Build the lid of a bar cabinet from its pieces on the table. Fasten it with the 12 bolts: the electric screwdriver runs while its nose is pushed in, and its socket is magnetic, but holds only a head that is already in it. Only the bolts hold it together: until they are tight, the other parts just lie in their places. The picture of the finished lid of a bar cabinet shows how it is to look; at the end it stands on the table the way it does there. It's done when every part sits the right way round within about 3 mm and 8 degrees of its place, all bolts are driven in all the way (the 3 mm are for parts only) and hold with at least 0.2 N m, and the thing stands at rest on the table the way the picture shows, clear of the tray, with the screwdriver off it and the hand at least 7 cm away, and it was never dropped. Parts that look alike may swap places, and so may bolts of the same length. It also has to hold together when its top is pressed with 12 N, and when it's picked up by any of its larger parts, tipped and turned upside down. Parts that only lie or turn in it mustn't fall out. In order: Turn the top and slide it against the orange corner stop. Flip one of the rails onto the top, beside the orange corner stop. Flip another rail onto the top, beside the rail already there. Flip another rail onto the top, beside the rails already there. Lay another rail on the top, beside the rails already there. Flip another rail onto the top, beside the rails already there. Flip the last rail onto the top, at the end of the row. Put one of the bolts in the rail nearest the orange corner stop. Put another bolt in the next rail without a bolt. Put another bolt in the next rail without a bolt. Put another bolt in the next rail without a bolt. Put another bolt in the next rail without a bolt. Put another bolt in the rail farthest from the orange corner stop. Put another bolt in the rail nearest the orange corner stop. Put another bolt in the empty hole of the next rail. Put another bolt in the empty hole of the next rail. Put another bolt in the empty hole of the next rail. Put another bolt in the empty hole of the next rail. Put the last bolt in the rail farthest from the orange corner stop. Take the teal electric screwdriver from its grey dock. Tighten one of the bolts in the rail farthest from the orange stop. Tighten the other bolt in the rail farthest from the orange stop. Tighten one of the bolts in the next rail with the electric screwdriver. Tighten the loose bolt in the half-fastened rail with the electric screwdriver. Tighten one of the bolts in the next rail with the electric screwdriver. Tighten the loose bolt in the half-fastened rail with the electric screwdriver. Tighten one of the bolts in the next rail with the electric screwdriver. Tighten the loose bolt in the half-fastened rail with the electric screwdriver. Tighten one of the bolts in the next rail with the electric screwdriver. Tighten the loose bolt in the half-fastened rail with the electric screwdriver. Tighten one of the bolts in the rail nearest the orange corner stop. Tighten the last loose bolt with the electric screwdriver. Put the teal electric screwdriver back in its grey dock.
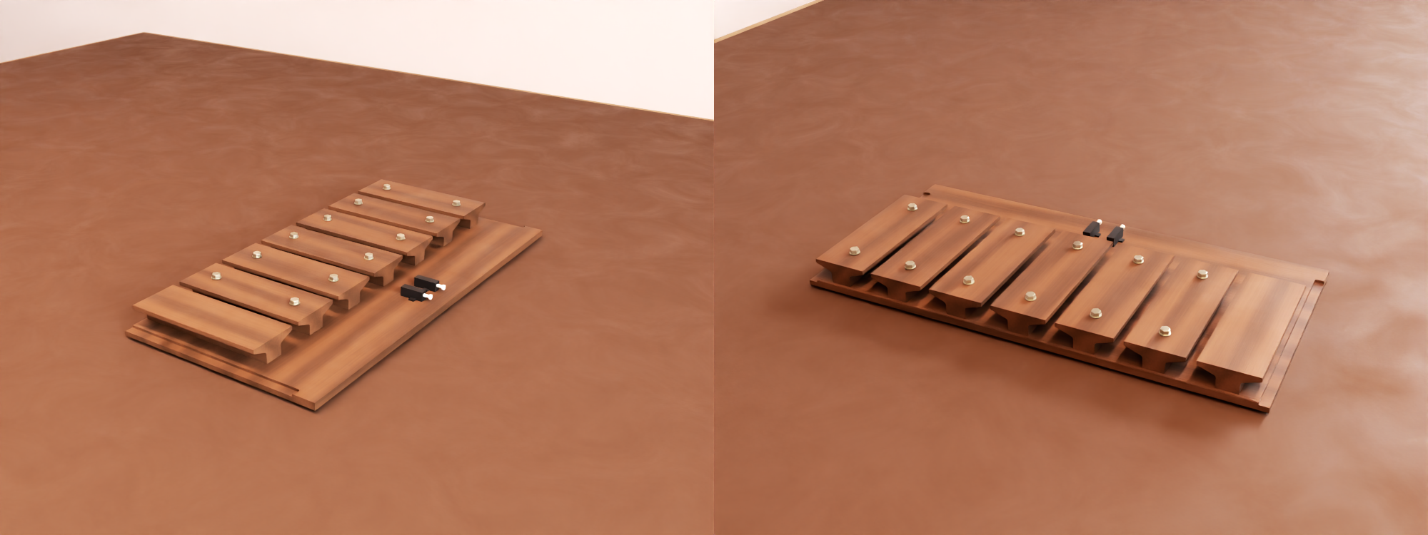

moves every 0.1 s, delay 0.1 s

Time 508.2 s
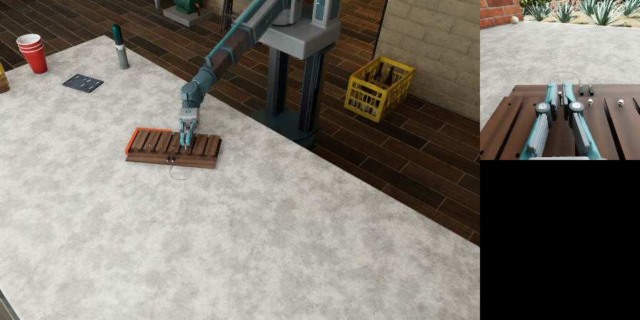C543 R455720515497516401400505504006e470703589

R500503500
R500505500
R500505500
R499505500
R499505500
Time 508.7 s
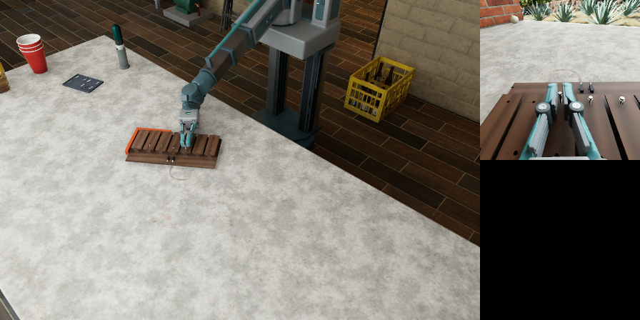C543 R455721515497516401400504504006e470705589

R500505500
R500504500
hold
hold
hold
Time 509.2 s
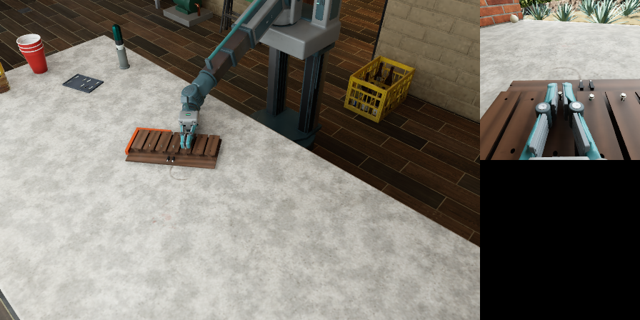C543 R455723515497516401400505504006e470706589

hold
hold
hold
hold
hold
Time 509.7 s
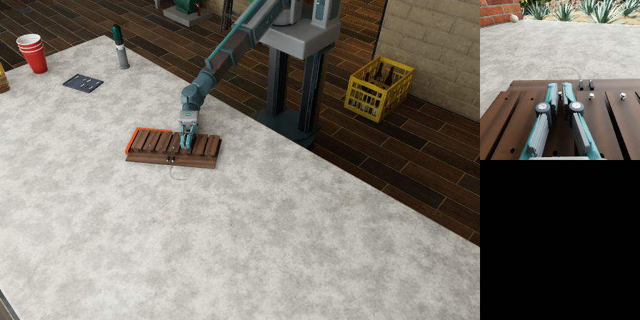C543 R455723515497516401400505504006e470706589

hold
hold
hold
hold
hold
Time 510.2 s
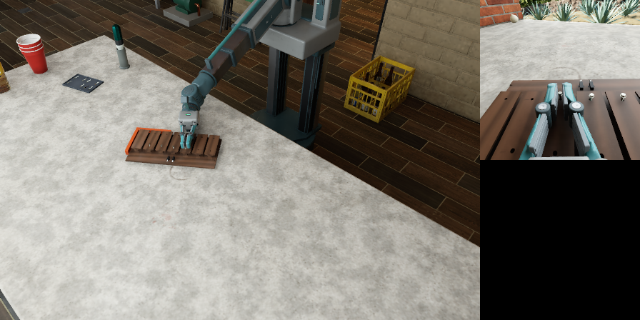C543 R455723515497516401400504504006e470706589

hold
hold
R500500500500501500514
R500500500500501500504
hold
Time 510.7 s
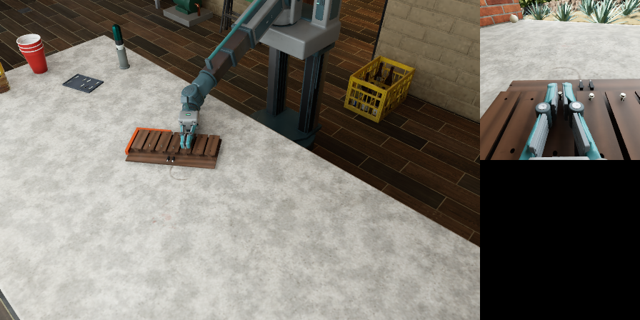C543 R455723515497516401400504504006e470706589

hold
hold
hold
hold
hold
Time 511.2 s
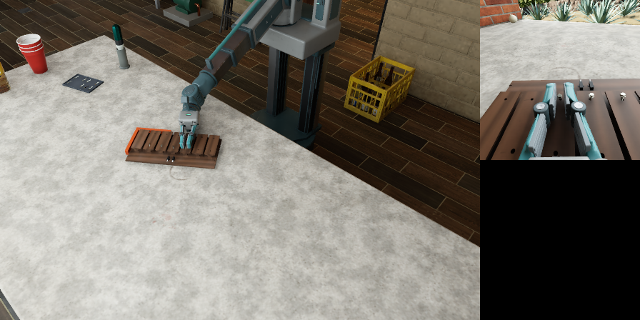C543 R455723515496516401400504505010e470706589

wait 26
R500498500
R501492500
R497487503501500499500
R489483510504500499500
R477483521508500497500
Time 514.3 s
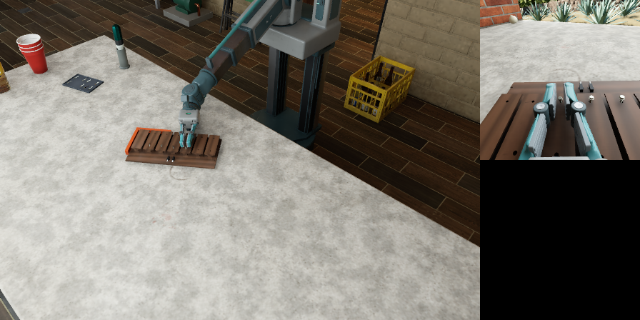C543 R455721515496517401400505505010e470704589

R465484532512500496500
R455488542515501495500
R449492547517501494500
R447495549518502494500
R447498548519502494500
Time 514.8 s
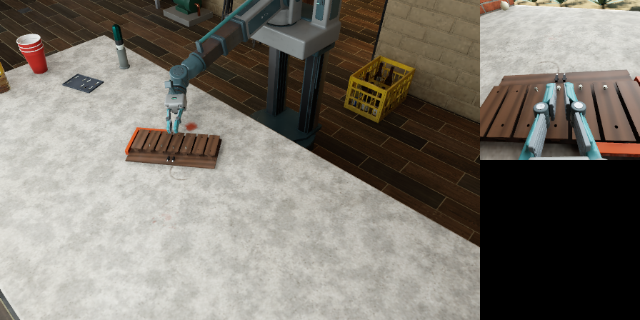C543 R440715528497533406401509506010e458691599

R446499548519503494500
R445499549519503495500
R446500549518503495500
R448500549518503495500
R449502549518503495500
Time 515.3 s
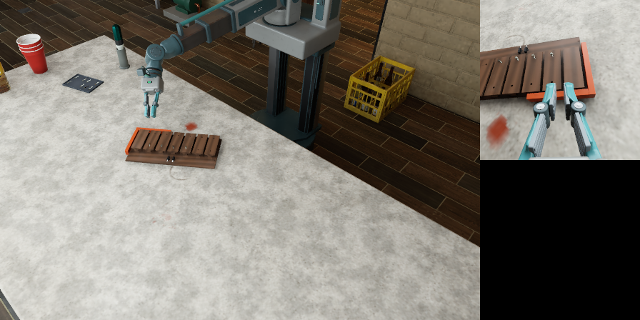C543 R418714548498557418402515513010e438679610

R449503550519503495500
R448504550519503495500
R448503550519504495500
R448502550518504496500
R448501549518504496500
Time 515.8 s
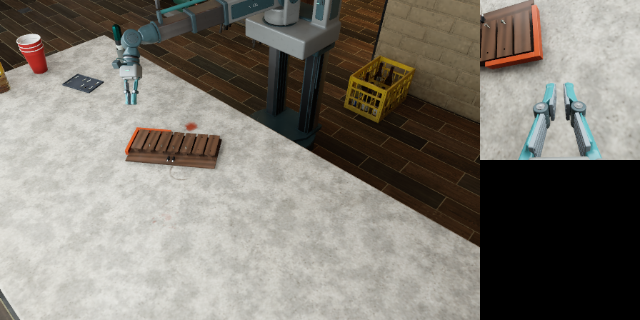C543 R396715569500576435404518522010e417671619

R448501548518504497500
R448502548519504497500
R448504548519504497500
R447504547519504497500
R447505547519505497500
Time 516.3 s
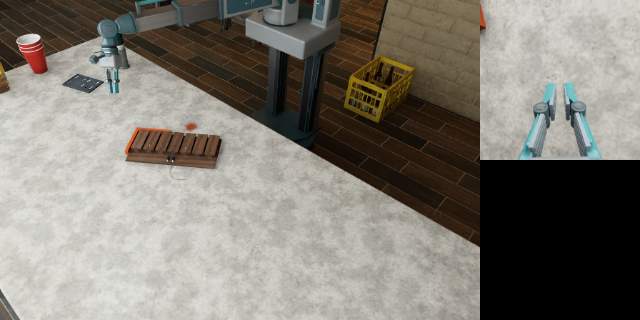C543 R374716590501591458407516532010e396665625

R448506548519505497500
R449507549519505498500
R449507549518505498500
R449508548518504498500
R449510547518504498500
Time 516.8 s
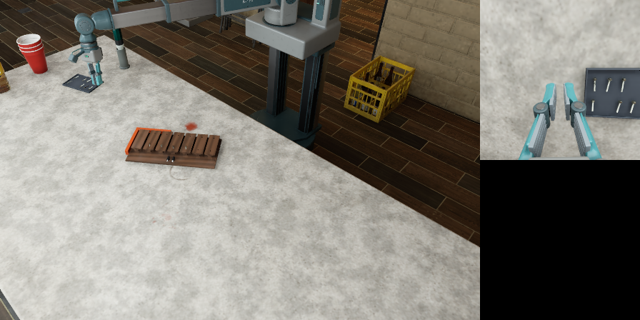C543 R352718610503599483410510542010e374663629

R455513541516504499500
R468515529512503500500
R482514516507502500500
R493509507
hold
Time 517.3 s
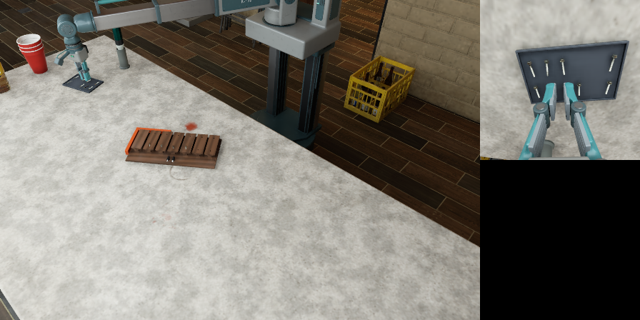C543 R336724625505600503412503548010e357667632

hold
hold
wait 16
R499501499
R499503499
R498505498
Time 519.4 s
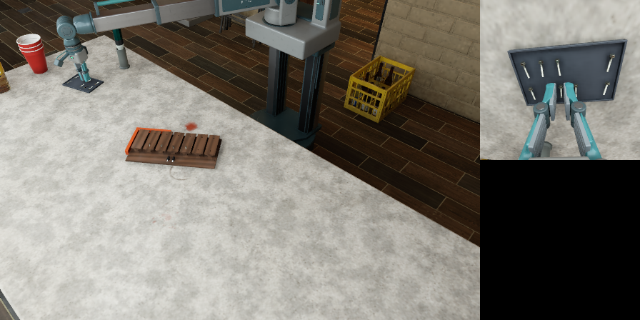C543 R335725626504600504413502548010e356668632

R499506499
R499506499
R500506499
R500505500
R500504500
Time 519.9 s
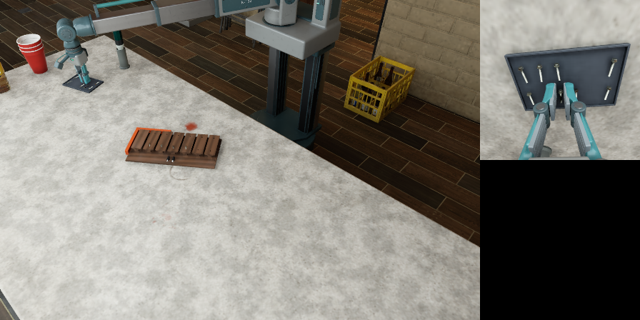C543 R335727625504600504413502548010e356670632

R500503500
hold
R500502499
R500502500
hold
R500500500
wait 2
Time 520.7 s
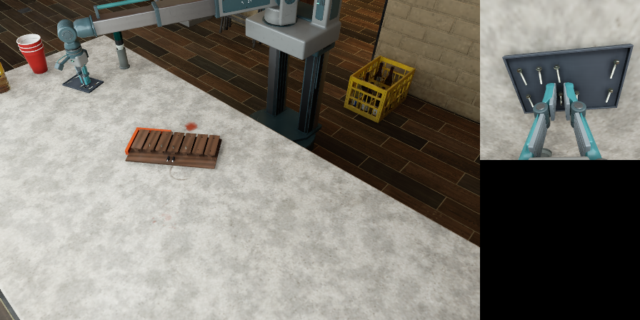C543 R335728625504600504413502548010e356671632

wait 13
R500500500500500500490
hold
hold
hold
hold
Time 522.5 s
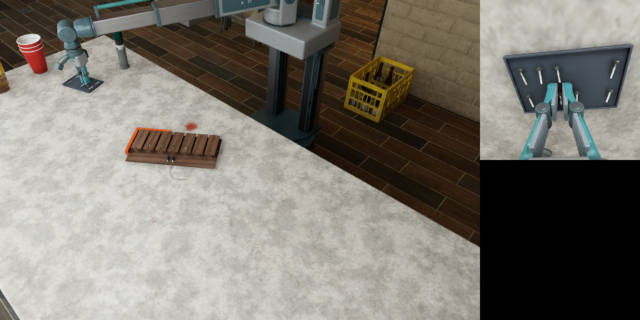C543 R335728625504600504413502548006e356671632

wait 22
R500498499
R501493497
R507487492498499501500
R521484481493498501500
R535484470489497501500
